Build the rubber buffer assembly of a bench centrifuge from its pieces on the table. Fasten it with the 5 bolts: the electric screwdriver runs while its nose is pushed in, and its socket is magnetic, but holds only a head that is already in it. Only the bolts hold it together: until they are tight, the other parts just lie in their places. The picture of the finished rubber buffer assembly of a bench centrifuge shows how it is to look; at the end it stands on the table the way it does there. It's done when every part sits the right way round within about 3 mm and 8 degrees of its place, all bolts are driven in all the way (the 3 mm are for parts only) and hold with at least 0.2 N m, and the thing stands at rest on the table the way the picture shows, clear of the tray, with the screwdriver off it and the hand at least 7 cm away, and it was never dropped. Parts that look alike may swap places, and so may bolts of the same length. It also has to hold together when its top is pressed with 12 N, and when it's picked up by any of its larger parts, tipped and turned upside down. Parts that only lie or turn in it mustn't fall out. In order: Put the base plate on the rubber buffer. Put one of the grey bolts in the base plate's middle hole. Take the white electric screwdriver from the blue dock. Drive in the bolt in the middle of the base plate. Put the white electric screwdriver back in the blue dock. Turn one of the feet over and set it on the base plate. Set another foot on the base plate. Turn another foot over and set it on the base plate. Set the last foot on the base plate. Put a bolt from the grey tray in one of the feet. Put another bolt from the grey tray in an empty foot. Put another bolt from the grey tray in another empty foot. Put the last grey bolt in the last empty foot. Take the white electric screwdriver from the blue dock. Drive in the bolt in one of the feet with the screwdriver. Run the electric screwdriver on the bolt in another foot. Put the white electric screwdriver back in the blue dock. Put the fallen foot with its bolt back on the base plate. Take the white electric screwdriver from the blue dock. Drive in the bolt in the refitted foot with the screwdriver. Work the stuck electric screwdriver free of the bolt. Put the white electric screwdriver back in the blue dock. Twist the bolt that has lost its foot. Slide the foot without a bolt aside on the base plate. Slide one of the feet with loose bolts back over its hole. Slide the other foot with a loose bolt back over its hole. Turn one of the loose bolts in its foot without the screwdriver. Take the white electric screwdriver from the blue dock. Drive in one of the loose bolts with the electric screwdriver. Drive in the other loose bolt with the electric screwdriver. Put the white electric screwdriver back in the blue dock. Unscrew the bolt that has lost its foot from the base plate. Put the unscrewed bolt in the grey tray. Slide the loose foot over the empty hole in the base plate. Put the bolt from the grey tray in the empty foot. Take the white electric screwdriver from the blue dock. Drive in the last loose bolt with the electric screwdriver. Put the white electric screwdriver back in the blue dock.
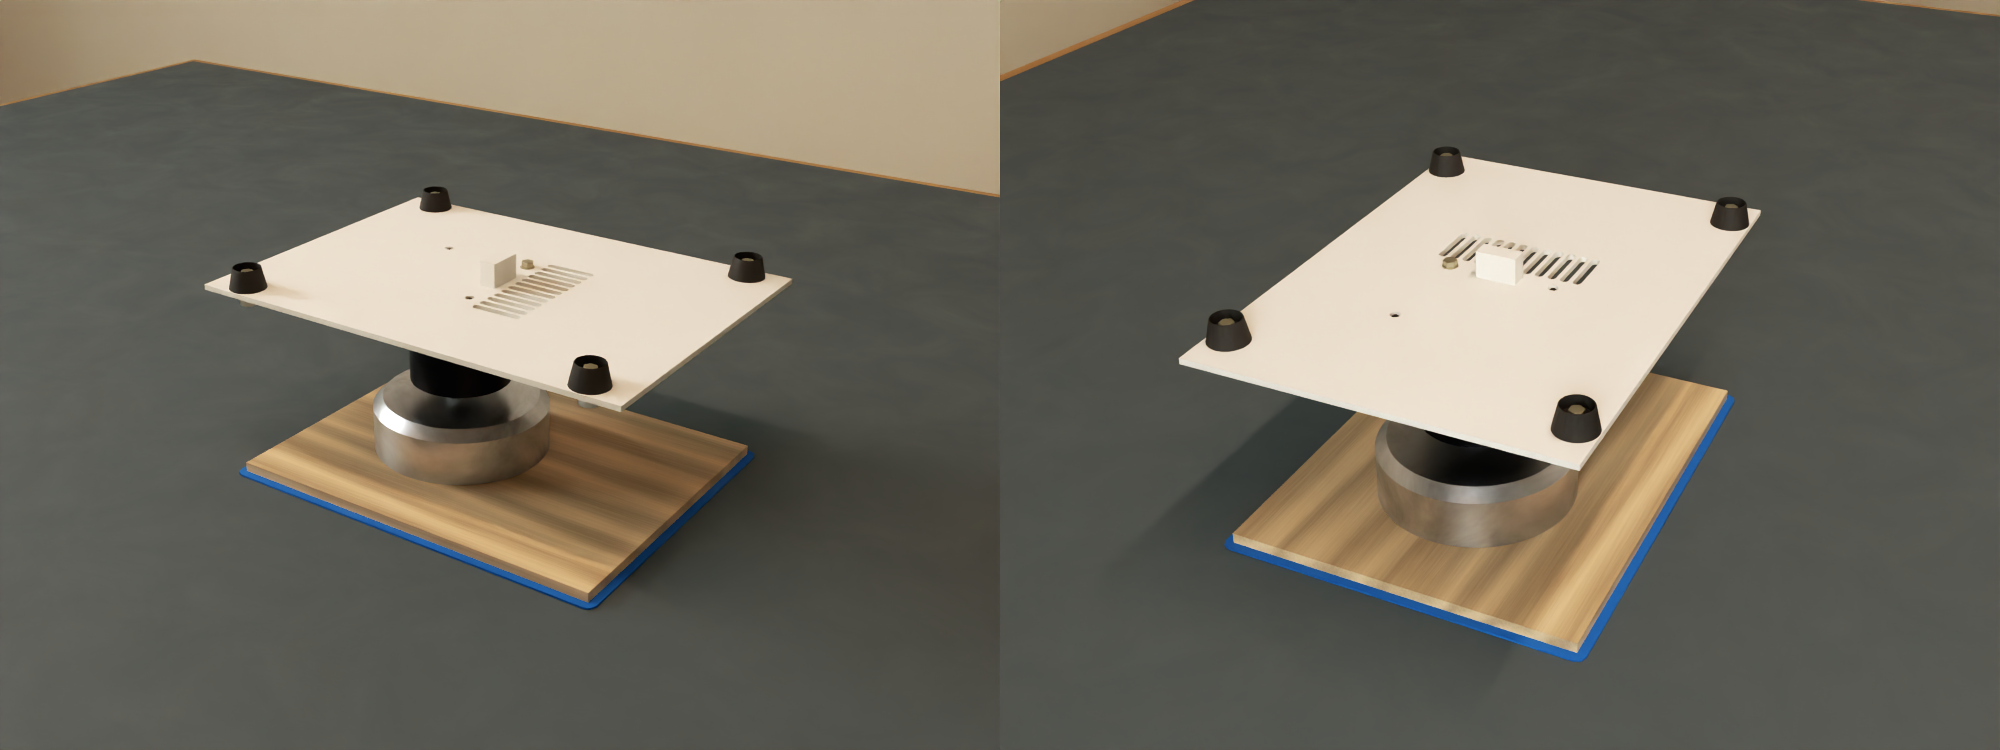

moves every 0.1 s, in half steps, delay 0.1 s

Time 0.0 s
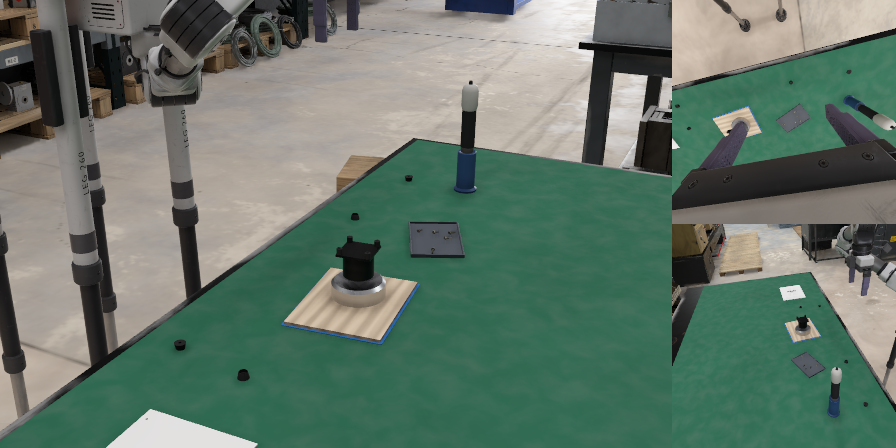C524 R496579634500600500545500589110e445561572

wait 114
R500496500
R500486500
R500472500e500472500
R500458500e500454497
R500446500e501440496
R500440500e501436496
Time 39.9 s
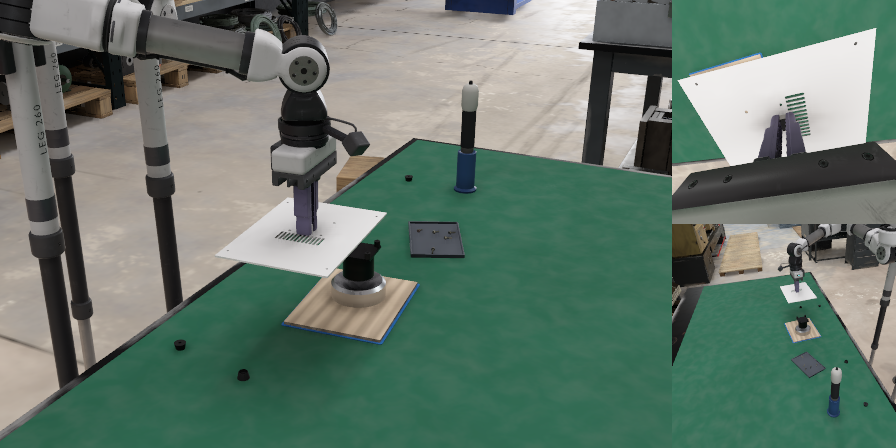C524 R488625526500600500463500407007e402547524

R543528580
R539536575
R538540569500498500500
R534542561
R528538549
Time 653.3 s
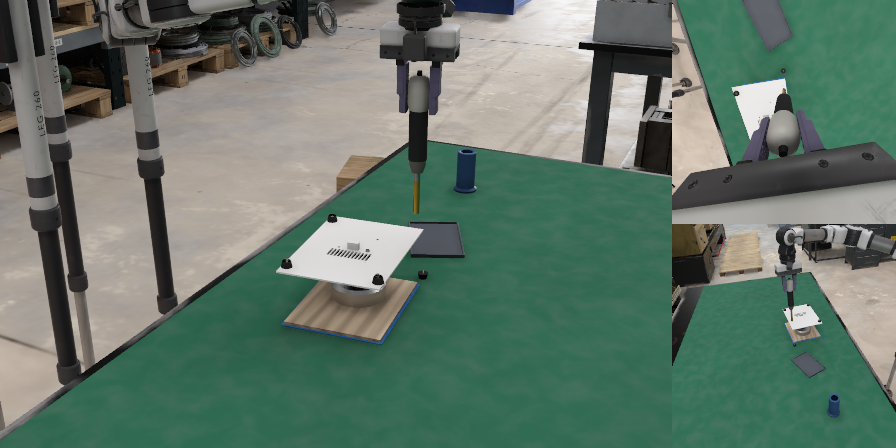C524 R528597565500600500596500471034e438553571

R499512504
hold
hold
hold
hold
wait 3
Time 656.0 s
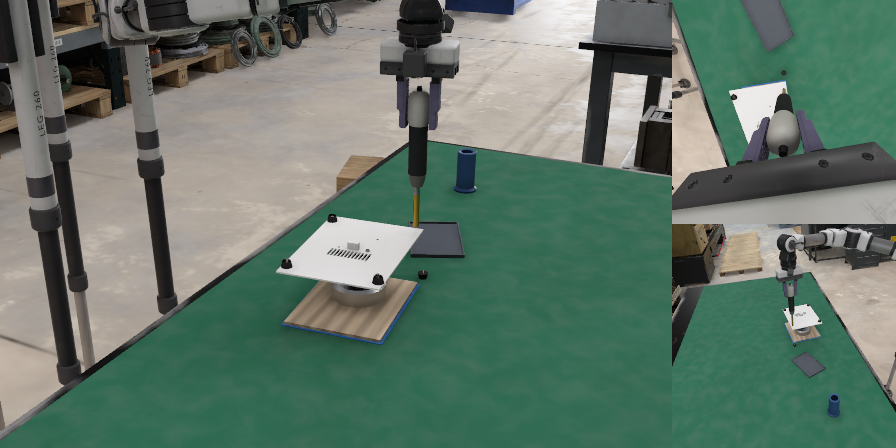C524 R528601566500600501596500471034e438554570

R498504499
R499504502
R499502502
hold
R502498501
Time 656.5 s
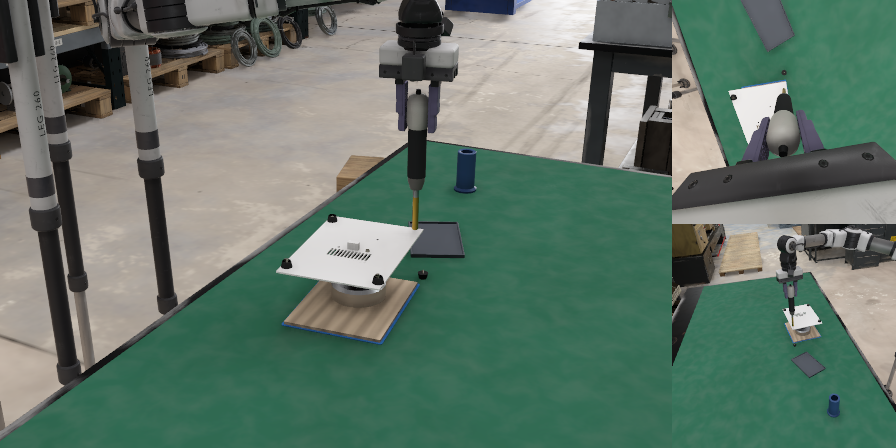C524 R528602566500600501596500471034e437555570

R504498501
hold
R502498501
R500498503
R498498503
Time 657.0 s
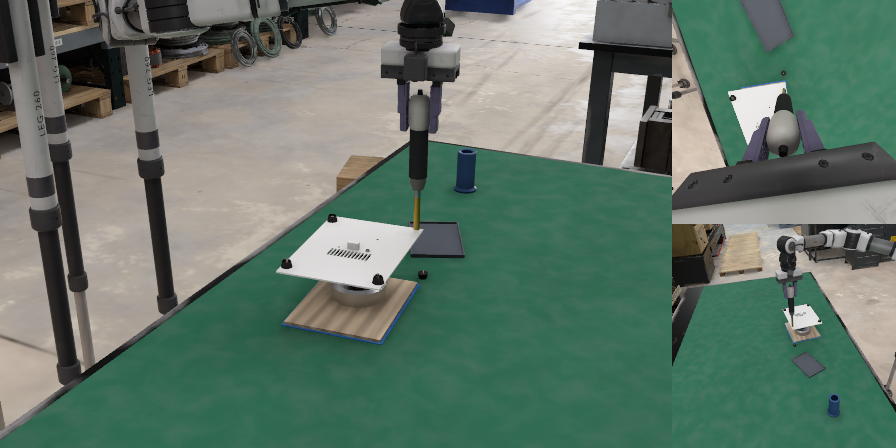C524 R528602566500600501596500471034e438555570

R495498504
R493498500
R495498496
hold
R500498497
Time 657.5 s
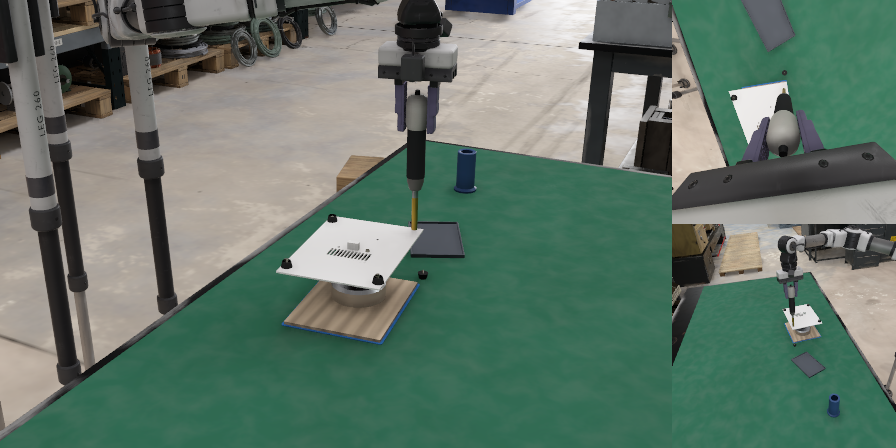C524 R527602566501600501596500471034e437555570

R502498497
hold
R503498500
R503498502
R502498504
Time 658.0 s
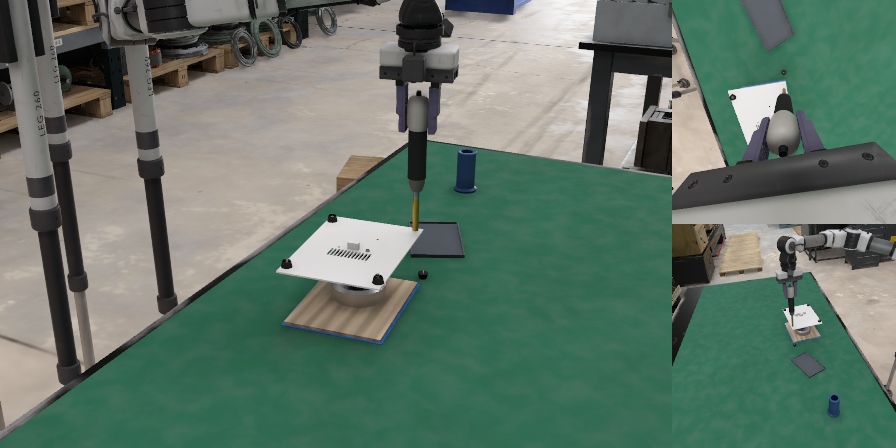C524 R528602565500600501596500471034e438555570

hold
R499500502
R497500500
R498500499
hold
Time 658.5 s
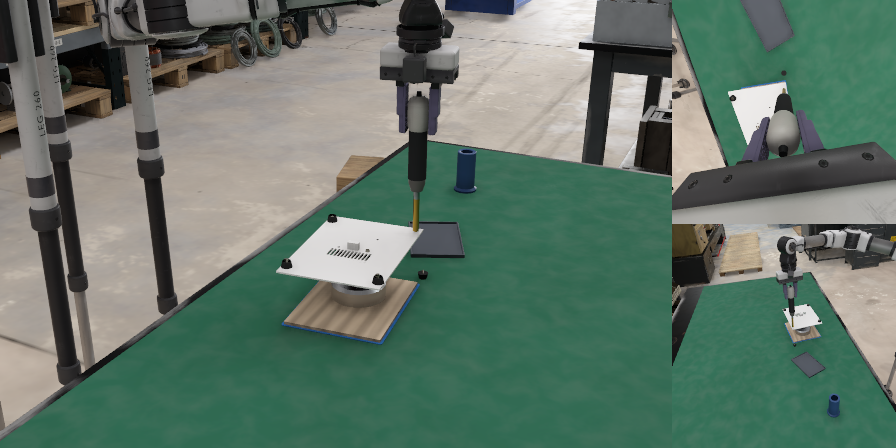C524 R528603566500600501596500471034e437555570

R500500500
hold
R497500500
hold
hold
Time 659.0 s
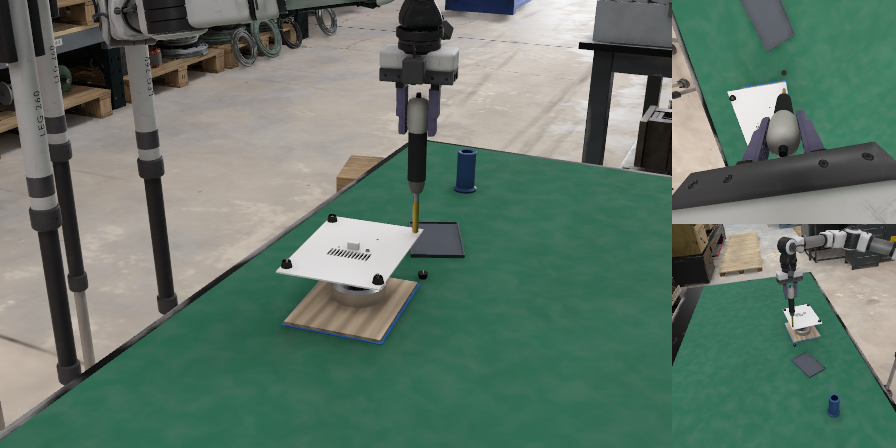C524 R528603566500600501596500471034e437555570

R500500500
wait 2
R500498500
R500500500
hold
R500502500
hold
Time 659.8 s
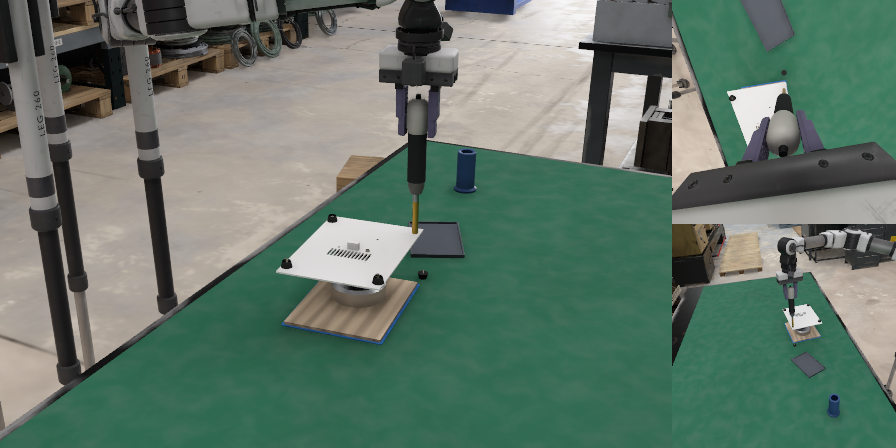C524 R528604566500600501596500471034e437556570

R501504498
hold
R498506499
R500506500
R500506500
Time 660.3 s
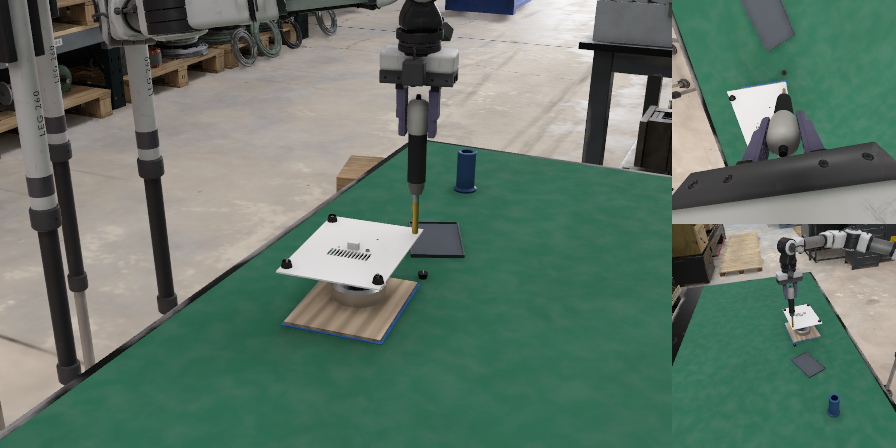C524 R528604566501600501596500471034e437556570

R502506501
hold
R500506500
R500508500
hold
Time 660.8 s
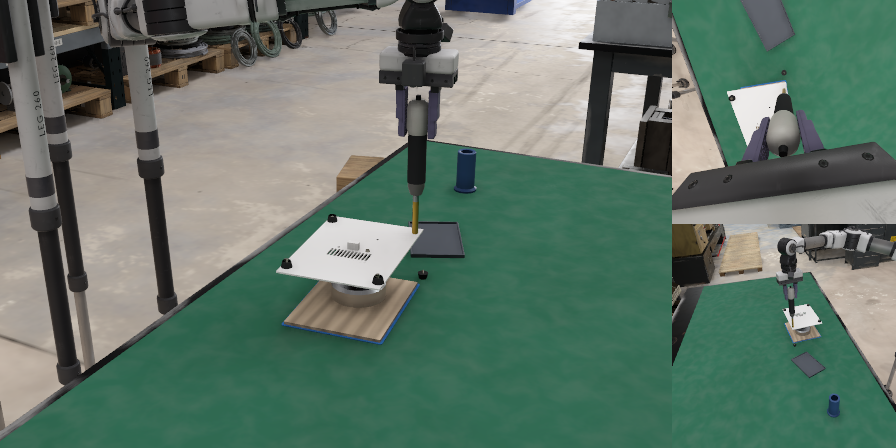C524 R528604566500600500596500472034e437556570

hold
hold
R502506501
hold
hold
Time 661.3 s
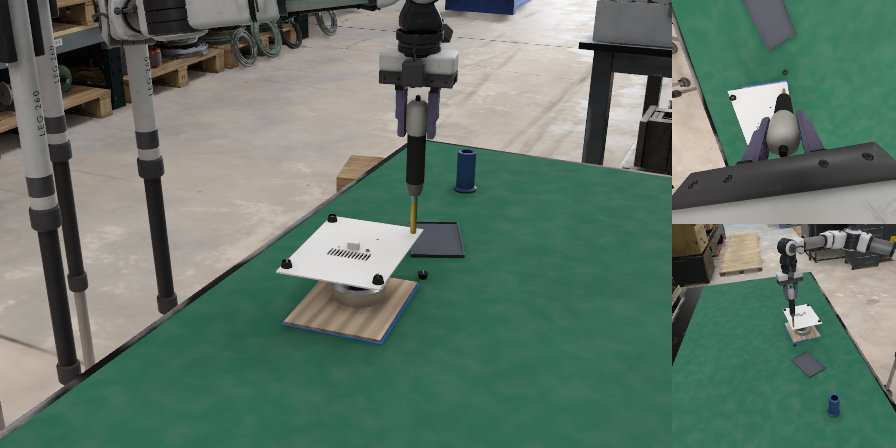C524 R528604566500600501596501472034e438556570

hold
hold
hold
hold
hold
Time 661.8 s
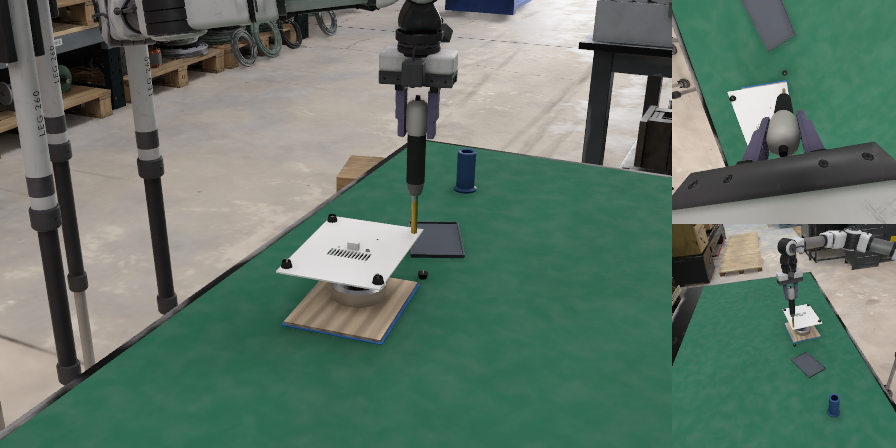C524 R528604566500600501596500471034e437556570

hold
hold
hold
hold
hold
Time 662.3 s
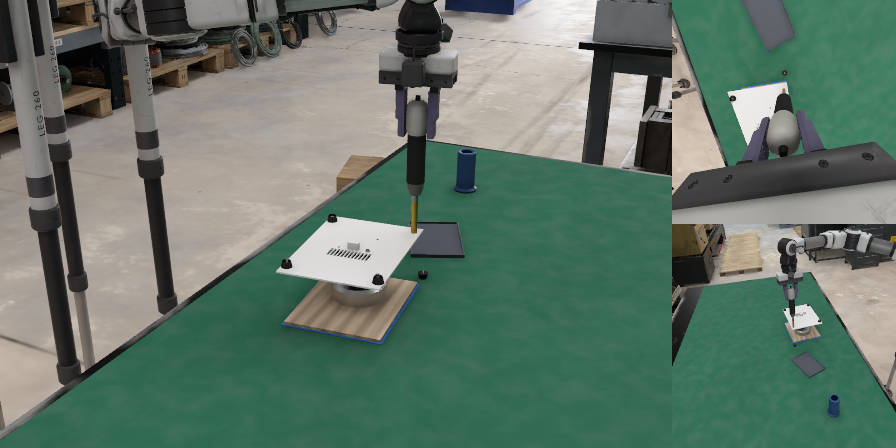C524 R528604566500600501596500471034e437556570

hold
hold
hold
hold
hold
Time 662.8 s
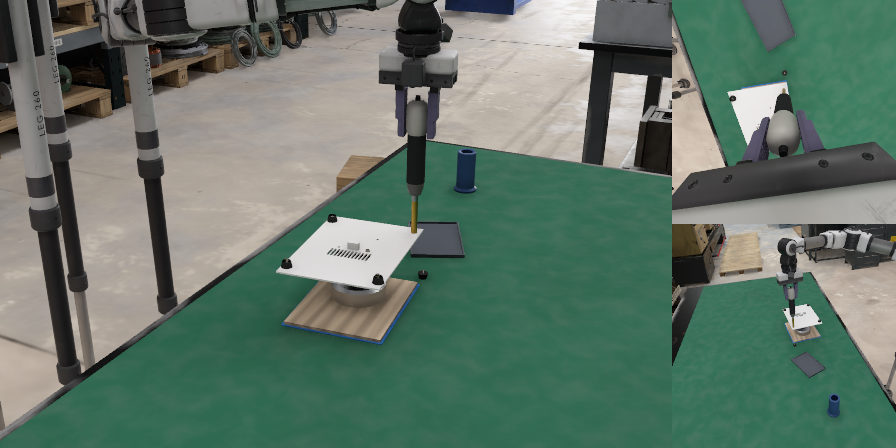C524 R528604566500600501596500471034e437556570

hold
hold
hold
hold
hold
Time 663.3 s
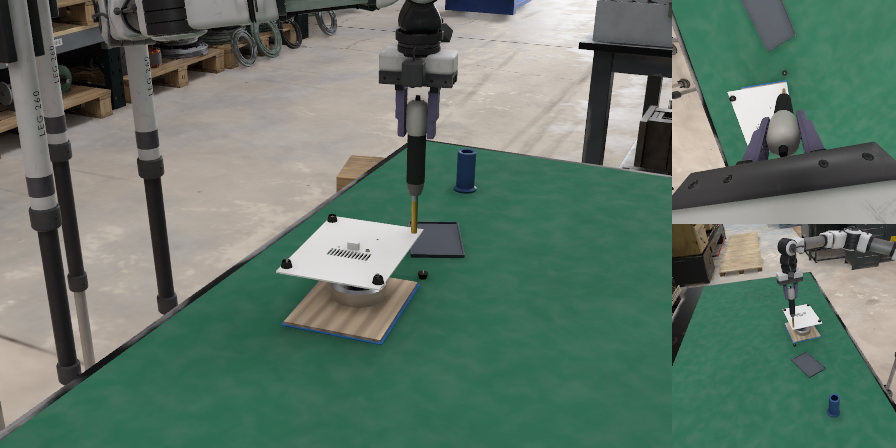C524 R528604566500600501596500471034e437556570

hold
hold
hold
hold
hold
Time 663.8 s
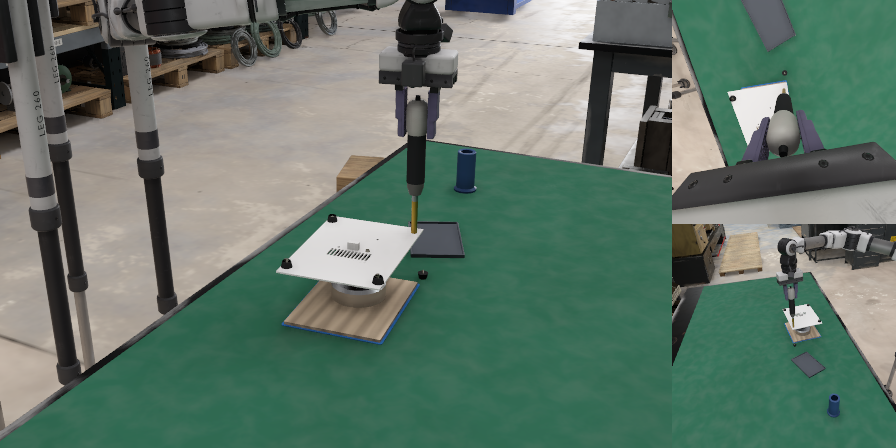C524 R528604566500600501596500471034e437556570

hold
R503504500
R503500500
R503498500
hold
